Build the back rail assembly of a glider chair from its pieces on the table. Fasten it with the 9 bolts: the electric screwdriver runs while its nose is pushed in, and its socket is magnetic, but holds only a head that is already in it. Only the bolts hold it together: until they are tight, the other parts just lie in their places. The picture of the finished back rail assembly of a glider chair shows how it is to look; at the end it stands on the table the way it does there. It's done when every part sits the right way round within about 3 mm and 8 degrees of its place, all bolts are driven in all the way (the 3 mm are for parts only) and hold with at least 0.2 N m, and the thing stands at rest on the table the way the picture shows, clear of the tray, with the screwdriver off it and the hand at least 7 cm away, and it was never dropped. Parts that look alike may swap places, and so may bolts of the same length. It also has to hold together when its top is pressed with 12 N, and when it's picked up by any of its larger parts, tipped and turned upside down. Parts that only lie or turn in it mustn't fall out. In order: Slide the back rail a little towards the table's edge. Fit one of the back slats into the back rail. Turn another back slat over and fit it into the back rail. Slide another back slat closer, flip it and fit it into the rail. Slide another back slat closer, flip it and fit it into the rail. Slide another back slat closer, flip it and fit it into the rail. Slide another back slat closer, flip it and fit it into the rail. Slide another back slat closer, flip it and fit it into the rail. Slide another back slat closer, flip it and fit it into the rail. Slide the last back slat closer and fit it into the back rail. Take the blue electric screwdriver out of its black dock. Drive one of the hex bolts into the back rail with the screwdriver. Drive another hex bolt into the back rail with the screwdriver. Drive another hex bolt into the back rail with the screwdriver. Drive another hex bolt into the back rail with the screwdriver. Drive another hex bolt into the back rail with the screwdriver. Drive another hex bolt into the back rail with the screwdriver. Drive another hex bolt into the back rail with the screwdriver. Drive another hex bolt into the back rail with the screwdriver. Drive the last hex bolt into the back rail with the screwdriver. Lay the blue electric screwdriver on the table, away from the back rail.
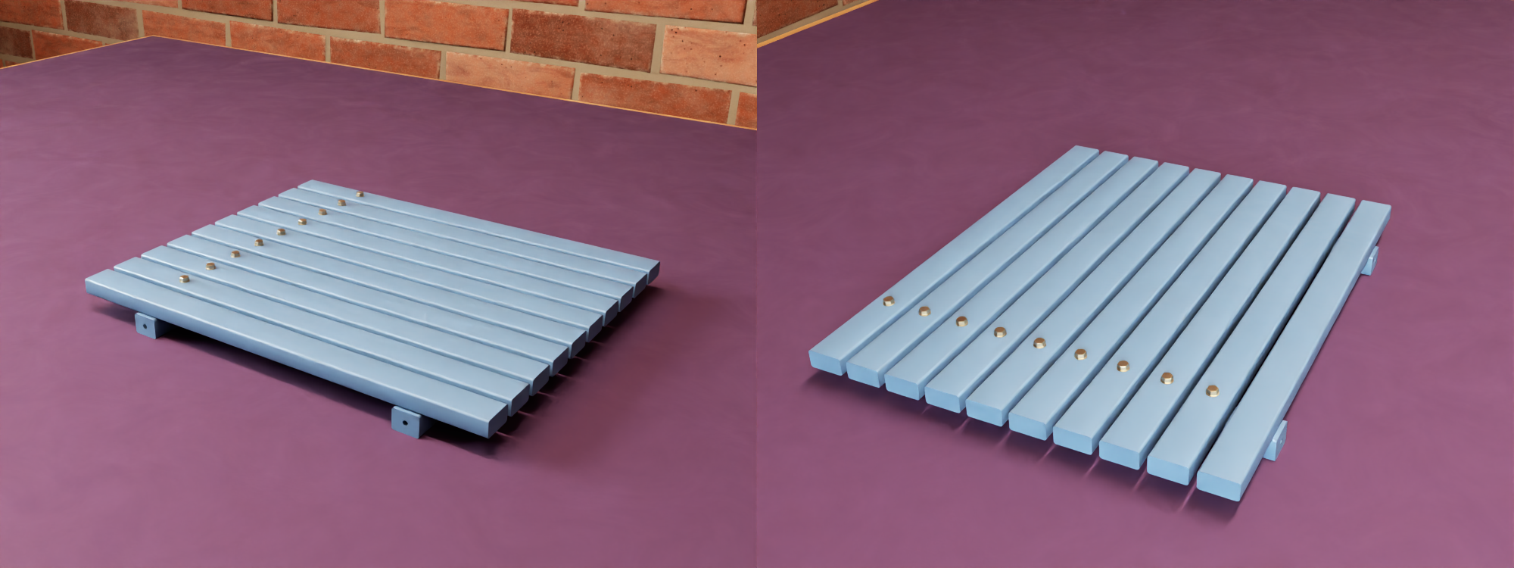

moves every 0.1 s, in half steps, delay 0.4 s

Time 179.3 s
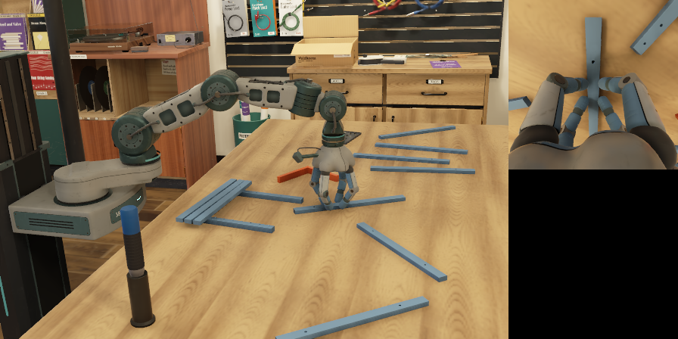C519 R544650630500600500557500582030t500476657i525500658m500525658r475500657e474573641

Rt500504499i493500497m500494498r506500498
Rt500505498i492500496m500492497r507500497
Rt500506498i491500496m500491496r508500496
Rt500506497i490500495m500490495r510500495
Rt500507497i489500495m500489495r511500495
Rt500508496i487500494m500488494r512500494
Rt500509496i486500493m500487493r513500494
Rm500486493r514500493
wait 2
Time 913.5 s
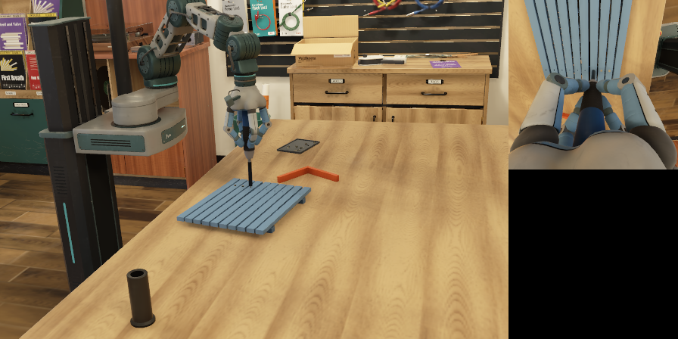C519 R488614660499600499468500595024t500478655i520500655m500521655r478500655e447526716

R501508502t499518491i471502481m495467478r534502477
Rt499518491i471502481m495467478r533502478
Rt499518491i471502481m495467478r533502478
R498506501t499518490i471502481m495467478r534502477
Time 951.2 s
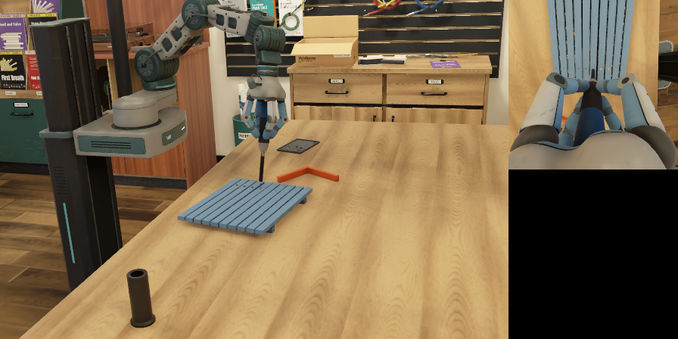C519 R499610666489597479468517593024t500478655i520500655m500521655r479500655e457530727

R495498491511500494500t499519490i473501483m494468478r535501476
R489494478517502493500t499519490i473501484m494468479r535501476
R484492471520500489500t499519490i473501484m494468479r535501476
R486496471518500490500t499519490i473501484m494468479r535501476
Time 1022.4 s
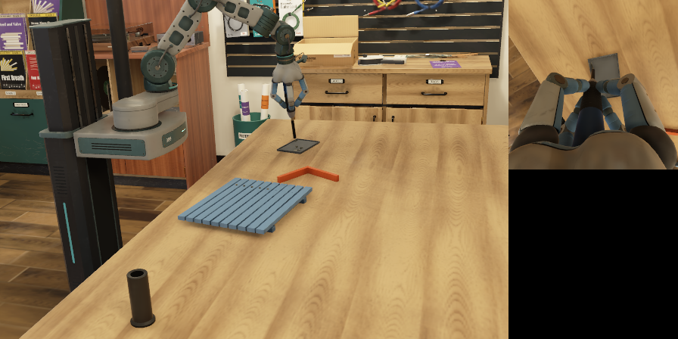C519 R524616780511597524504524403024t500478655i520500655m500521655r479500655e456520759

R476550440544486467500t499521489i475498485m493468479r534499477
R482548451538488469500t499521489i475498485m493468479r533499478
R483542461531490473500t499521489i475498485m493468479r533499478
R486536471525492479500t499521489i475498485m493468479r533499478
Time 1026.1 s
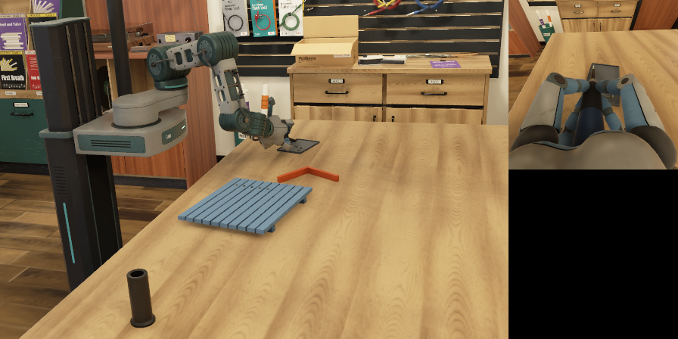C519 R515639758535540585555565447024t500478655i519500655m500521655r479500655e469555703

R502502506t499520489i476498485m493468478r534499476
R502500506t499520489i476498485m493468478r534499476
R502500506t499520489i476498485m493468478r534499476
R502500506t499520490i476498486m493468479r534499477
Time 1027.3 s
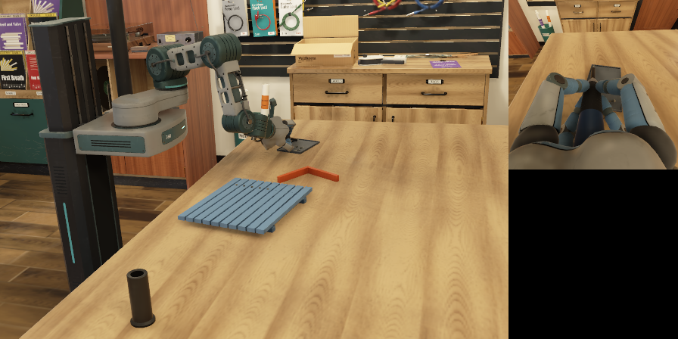C519 R517641762536539585555565447024t500478655i519500655m500521655r479500655e471556705

Rt499520489i476499486m493468478r534499476
Rt499520489i476499486m493468478r534499476
Rt499520489i477499486m493468478r534499476
R501500504498496494500t499520489i477499486m493468478r534499476
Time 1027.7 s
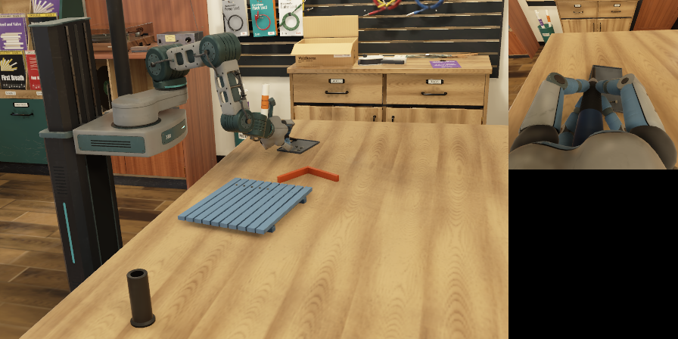C519 R516640763536540585554565447024t500478655i519500655m500521655r479500655e470555706

R501500502493492485500t499520489i477499486m493468478r534499476
R499500503488488475500t499520489i477499486m493468478r534499476
R499498503484484465500t499520489i477499486m493468478r534499476
R501498502482480457500t499520489i477499486m493468478r535499476e488510514
R501500502481478454500t499520490i477499487m493468479r535499476
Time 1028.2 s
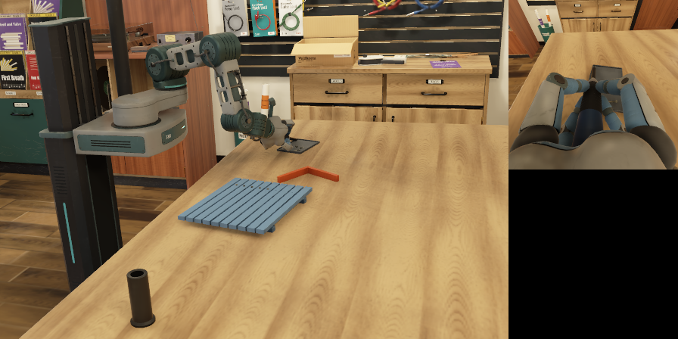C519 R516640763536539585555564447024t500478655i519500655m500521655r479500655e470556706

R499498504478476452500t499520490i477499487m493468479r534499477
R499496504478476452500t499520490i477499487m493468479r534499477
R499500504478476452500t499520489i477499486m493468478r534499476
R499500504480476452500t499520489i477499487m493468479r535499476
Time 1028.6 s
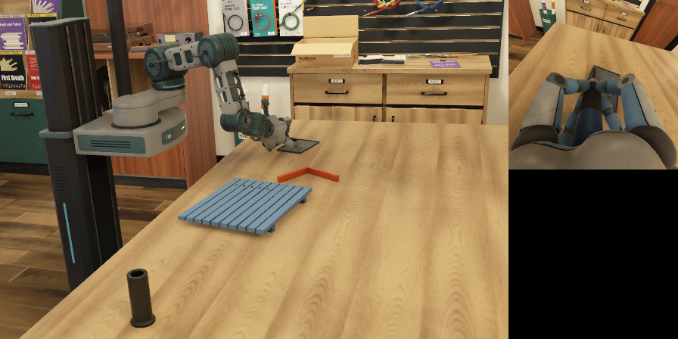C519 R516640763536539585574543448024t500478655i519500655m500521655r479500655e468556707

R499500503480476452500t499520489i477499487m493468479r535499476e485514513
R499500503478478450500t499520489i477499487m493468479r534499476
R499498503478478450500t499520489i477499487m493468479r534499476
R501496502478476452500t499521489i477499487m493468479r534499476
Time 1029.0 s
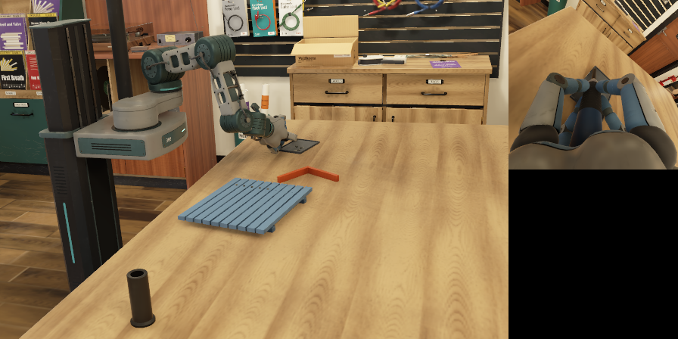C519 R516640763536540585591507458024t500478655i519500655m500521655r479500655e466558709

R500500500481476454500t499521489i477499487m493468479r535499476
R498500501480478452500t499521489i477499487m493468479r535499476
R499500503478478452500t499521489i477498487m493468479r535499476
R499500503478478452500t499521489i477498487m493468479r534499476e497502503
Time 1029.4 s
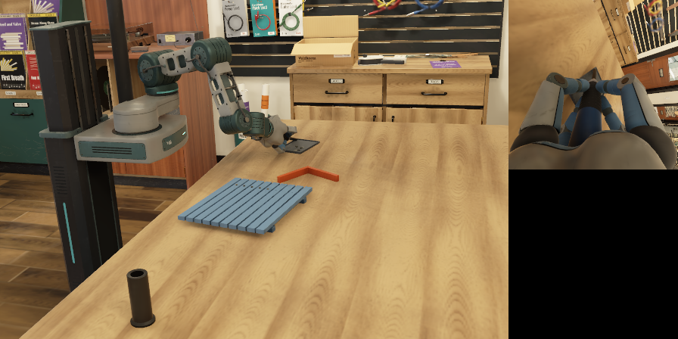C519 R516640763536539584592468475024t500478655i519500655m500521655r479500655e462560712

R498500501479478454500t499521489i477498487m493469479r534499476e505498496
R500502500480480458500t499521488i477498486m493469479r534499476
R500502500484482465500t499521488i477498486m493469479r533499477
R498500501486486471500t499521489i477498487m493469480r533499478e504500499
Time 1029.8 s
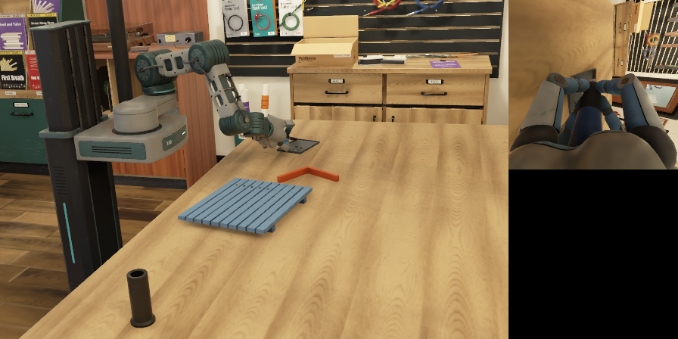C519 R516640763536539585577436497024t500478655i520500655m500521655r479500655e460561713

R500496500489490480500t499521489i477498487m493469480r533499478
R506490498494494487500t499521488i476498486m493469479r533499478
R507484496494496494500t499521488i476498486m493469479r533499477
R504476494491496497500t499521489i476498487m493469480r533498478
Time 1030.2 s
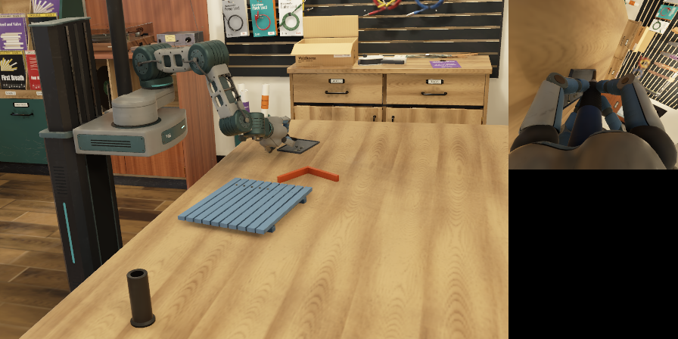C519 R515641763536539585553416516024t500478655i520500655m500521655r479500655e460562713

R503472497488498502500t499521489i476498487m493469480r533498478
R506468500484498503500t499521488i476498486m493469479r533498477
R509464503481498506500t499521488i476498486m493469479r533498477
R512458505475498508500t499521489i476498486m493469480r533498477
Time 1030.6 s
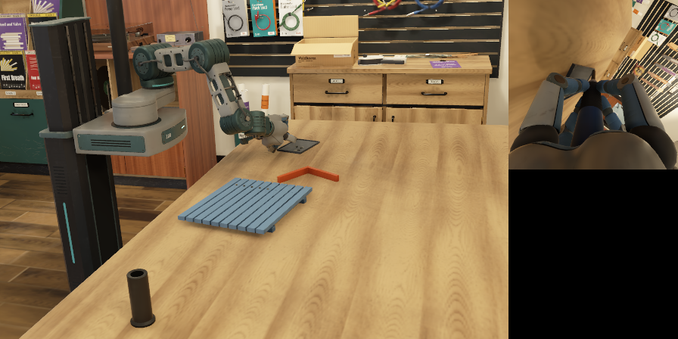C519 R516639763536540585542412524024t500478655i520500655m500521655r479500655e461560713

R513454506473498509500t499521489i476498486m493469480r533498478
R513452508473498507500t499521489i476498486m493469480r533498478
R511460509477498505500t499521489i476498486m493469480r533498477
R509468508481498506500t499521489i476498486m493469480r534498477
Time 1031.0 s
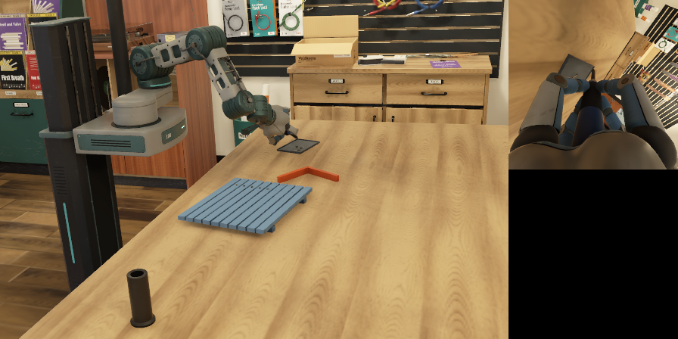C519 R518633763533550580543416534024t500478655i520500655m500521655r479500655e459550718

R506478504487498504500t499521489i476498486m493469480r534498477
R507486502492498502500t499521489i476498486m493469480r533498478
Rt499521489i476498486m493469480r533498478
R502496499t499521489i476498486m493469480r533498478
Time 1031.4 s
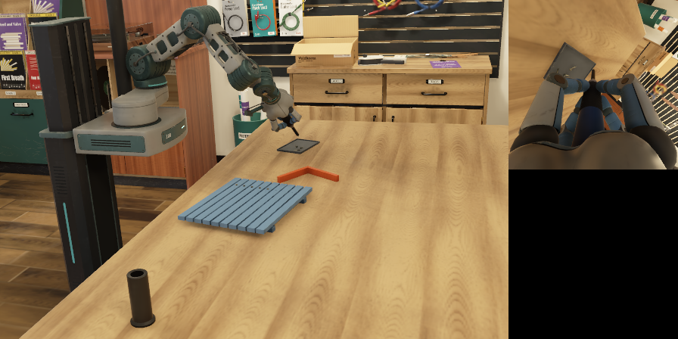C519 R520625764529566570547427549024t500478655i520500655m500521655r479500655e455536728

R500496500499500498500t499521489i476498486m493469480r534498477
Rt499521489i476498486m493469480r534498477
Rt499521489i476498486m493469480r533498478
Rt499521489i476498486m493469480r533498478
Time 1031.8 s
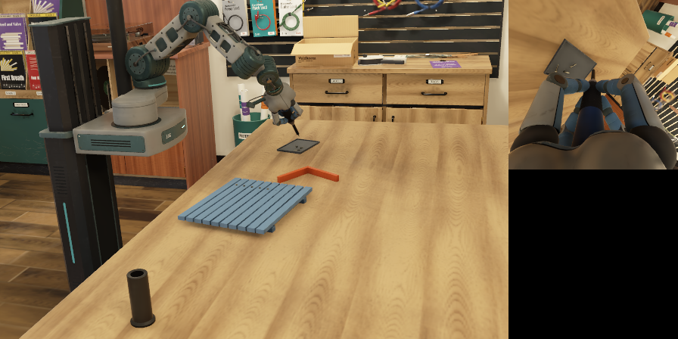C519 R521622765527571565548431555024t500478655i520500655m500521655r479500655e454532732

Rt499521489i476498486m493469480r533498478
Rt499521489i476498486m493469480r534498477
Rt499521489i476498486m493469480r534498477
Rt499521489i476498486m493469480r533498478
Rt499521489i476498486m493469480r533498478
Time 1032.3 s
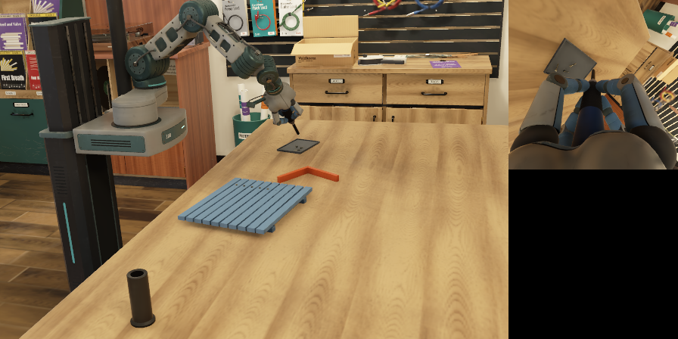C519 R521622765527571565547431555024t500478655i520500655m500521655r479500655e454532732

Rt499521489i476498486m493469480r533498478
Rt499521489i476498486m493469480r534498477
Rt499521489i476498486m493469480r534498477
R499496496t499521489i476498486m493469480r533498478
R498492486496498499500t499521489i476498486m493469480r533498478
R496486476493496498500t499521488i476498485m493469480r533498477
R495478466489494499500t499521488i476498485m493469480r534498477
R496474455485492499500t499521488i476498485m493469480r534498477
R496468442482490497500t499521489i476498486m493469480r533498478
R492466431479486499500t499521489i476498486m493469480r533498478
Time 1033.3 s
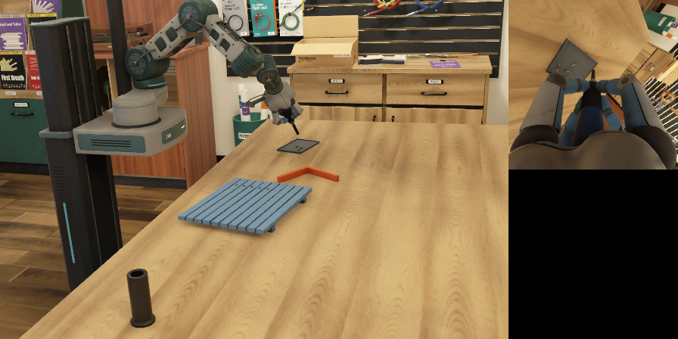C519 R521621763527572564546432557024t500478655i520500655m500521655r479500655e454532732

R491464419475484500500t499521489i476498486m493469480r533498478e487486492
R490464411472482498500t499521488i476498485m493469480r534498477
R491466408470478499500t499521488i476498485m493469480r533498477
R492470404469478502500t499521488i476498485m493469480r533498477
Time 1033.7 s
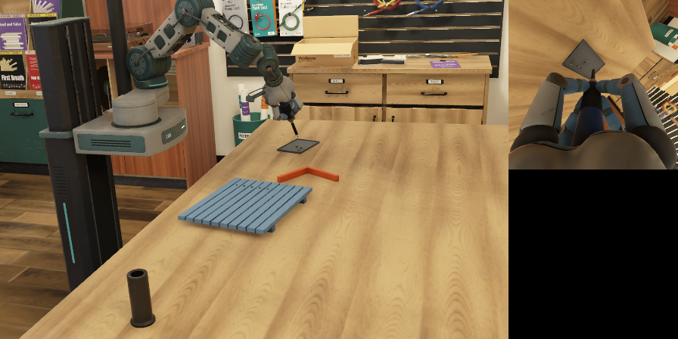C519 R520615753524578557542438567024t500478655i520500655m500521655r479500655e451528731

R492474404469478502500t499521489i476498486m493469480r533498478
R492476404469476502500t499521488i476498485m493469480r533498477
R492478404470474504500t499521488i476498485m493469480r534498477e506514487
R494480403470474505500t499521488i476498485m493469480r534498477
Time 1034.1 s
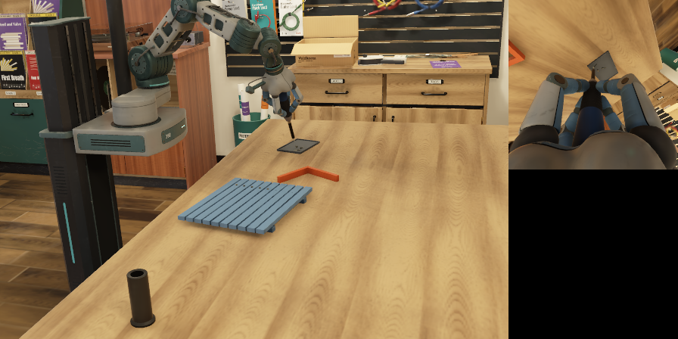C519 R518609734518588543531453583024t500478655i520500655m500521655r479500655e449525729

R491484402470474505500t499521489i476498486m493469480r533498478
R491490402471474507500t499521489i476498486m493469480r533498478
R495494405471474509500t499521489i476498486m493469480r533498478
R496498411471476509500t499521488i476498485m493469480r534498477
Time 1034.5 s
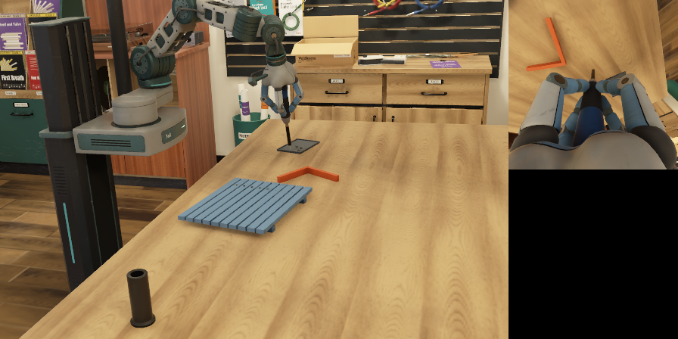C519 R516604713510596526515473595024t500478655i520500655m500521655r479500655e450525727

R496500428477480507500t499521488i476498485m493469480r534498477
R495504445482484508500t499521488i476498485m493469480r533498477e523618474
R495506447483484507500t499521489i476498486m493469480r533498478
R495512441482484508500t499521489i476498486m493469480r533498478e532576462
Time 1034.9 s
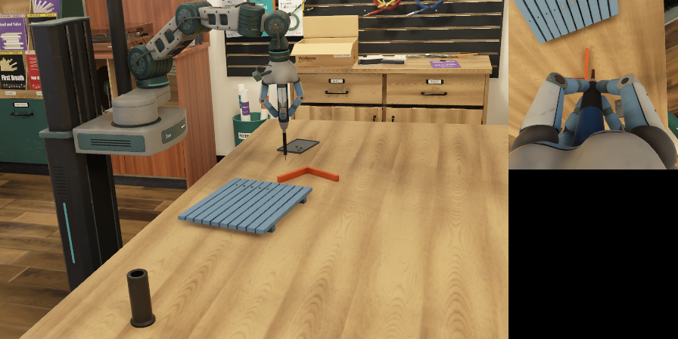C519 R514602692501600507498493600024t500478655i520500655m500521655r479500655e452533724

R495512439482484510500t499521489i476498486m493469480r533498478e533556460
R497512444484484509500t499521489i476498486m493469480r533498478
R497510453487486506500t499521489i476498486m493469480r533498478
R497512463491490505500t499521488i476498485m493469480r533498478
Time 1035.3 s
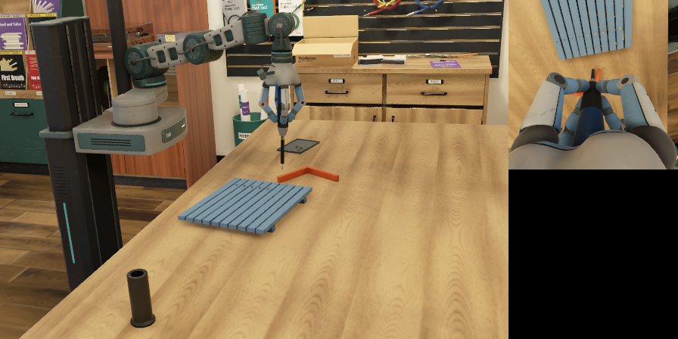C519 R513603679495600494485505599024t500478655i520500655m500521655r479500655e457555719

R500506473495492504500t499521489i476498486m493469480r533498478
R498504482497496503500t499521489i476498486m493469480r533498478
R497502484497498503500t499521489i476498486m493469480r533498478
R499500490t499521489i476498486m493469480r533498478
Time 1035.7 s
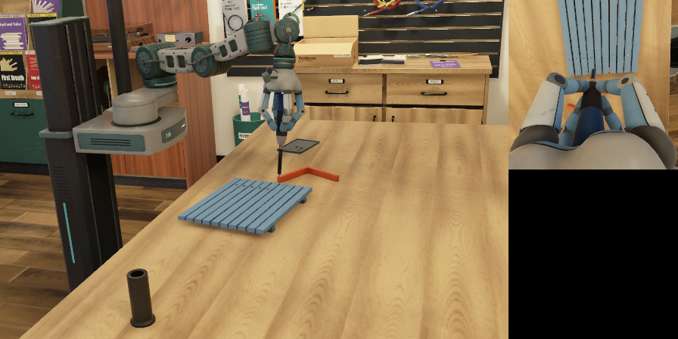C519 R512606667491598482474515595024t500478655i520500655m500521655r479500655e463563711

R500500494498498501500t499521489i476498486m493469480r533498478
R499498498500498500500t499521488i476498485m493469480r533498478
Rt499521488i476498485m493469480r533498478
Rt499521489i476498486m493469480r533498478
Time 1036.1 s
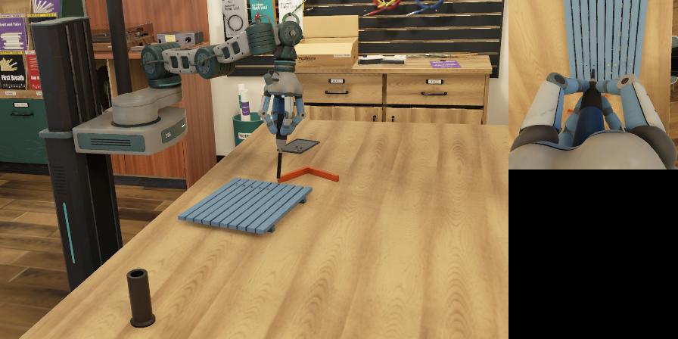C519 R512607663489597479471517594024t500478655i520500655m500521655r479500655e466564707

Rt499521489i476498486m493469480r533498478
Rt499521489i476498486m493469480r533498478
R500494500t499521488i476498485m493469480r533498478
Rt499521488i476498485m493469480r533498478
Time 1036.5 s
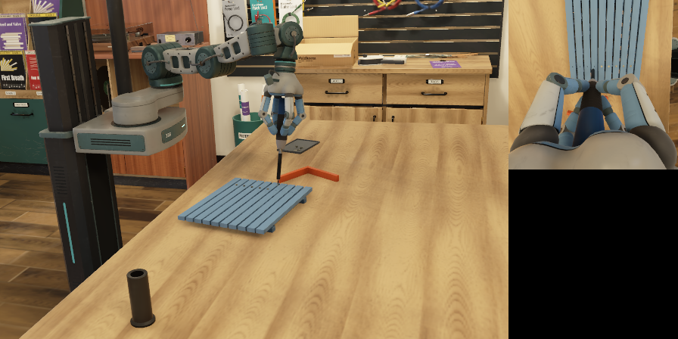C519 R512607662489597478470518594024t500478655i520500655m500521655r479500655e466564706

Rt499521489i476498486m493469480r533498478
Rt499521489i476498486m493469480r533498478
Rt499521489i476498485m493469480r533498478
Rt499521489i476498485m493469480r533498478
Rt499521489i476498485m493469480r533498478
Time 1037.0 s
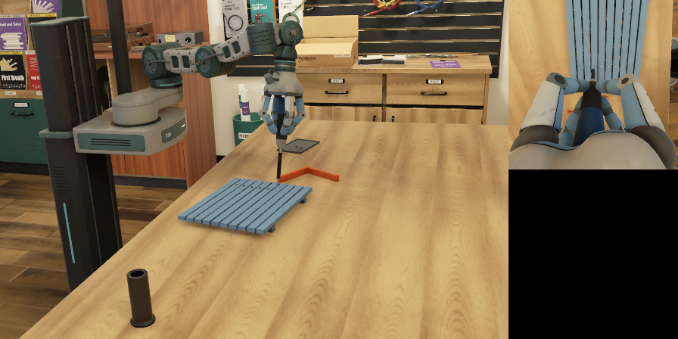C519 R512607662489597478470517594024t500478655i520500655m500521655r479500655e466563706

R497500499t499521489i476498486m493469480r533498478
R495504497t499521489i476498486m493469480r533498478
R494508494498500501500t499521488i476498485m493469480r533498478
R494508494t499521488i476498485m493469480r533498478
R494506496t499521489i476498485m493469480r533498478
R497504499t499521489i476498485m493469480r533498478
R500504500t499521489i476498485m493469480r533498478
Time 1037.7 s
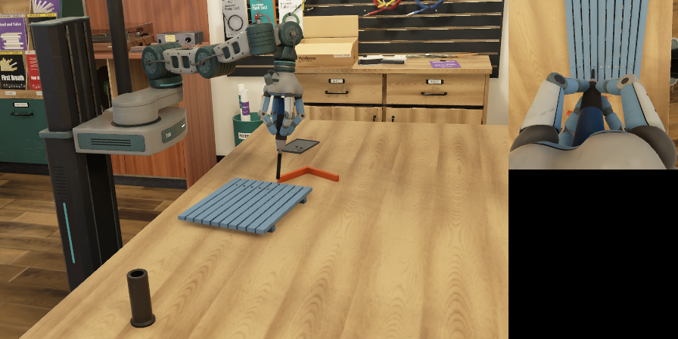C519 R511608662489597478470517594024t500478655i520500655m500521655r479500655e466564706

R500506500t499521489i476498485m493469480r533498478
R501504502t499521489i476498485m493469480r533498478
R501500504t499521489i476498485m493469480r533498478
R501498502504500499500t499521489i476498485m493469480r533498478
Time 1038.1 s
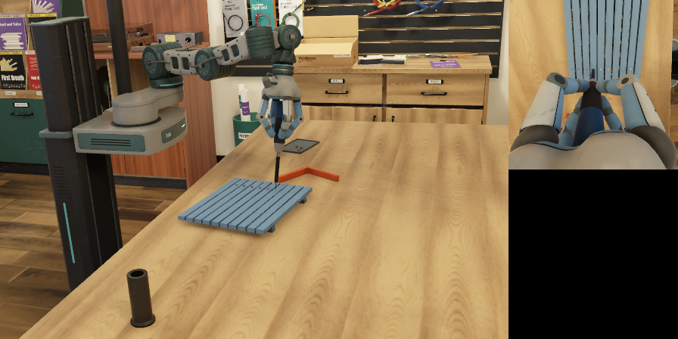C519 R510609661489597478470518594024t500478655i520500655m500521655r479500655e466565705

R496494493509500495500t499521488i476498485m493469480r533498478
R489492480515500493500t499521489i476498486m493469480r533498478
R485492473520500489500t499521489i476498486m493469480r533498478
R484496471520500489500t499521489i476498485m493469480r533498478
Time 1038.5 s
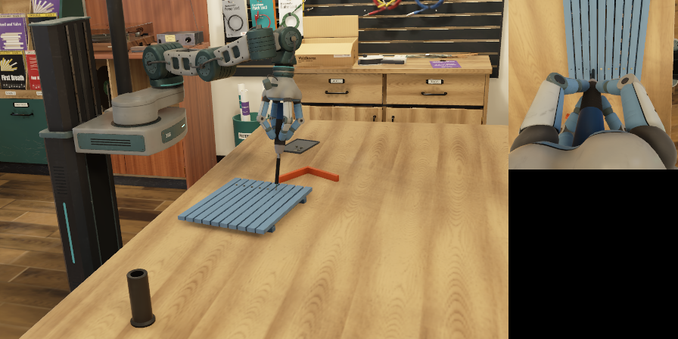C519 R510610661489597478470518594024t500478655i520500655m500521655r479500655e466565705

R485496473516500491500t499521489i476498485m493469480r533498478e480474477
R489500478513500494500t499521488i476498485m493469480r533498478
R490502482511500494500t499521488i476498485m493469480r532498478
R493502485507500496500t499521489i476498485m493469480r532498479
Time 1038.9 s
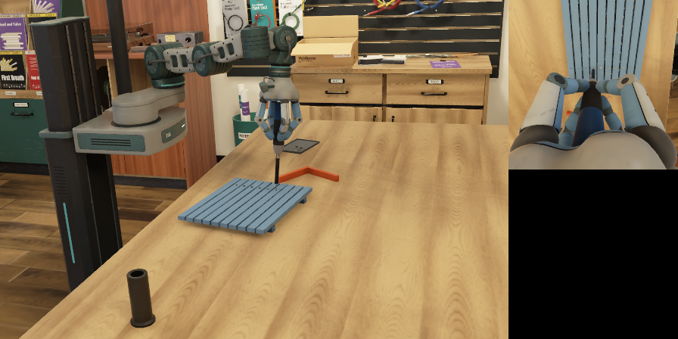C519 R509610659493599487470510595024t500478655i520500655m500521655r479500655e464560701

Rt499521488i476498485m493469480r533498478
Rt499521488i476498485m493469480r533498478
R503502501500500500500t499521488i476498485m493469480r532498478
Rt499521488i476498485m493469480r532498478
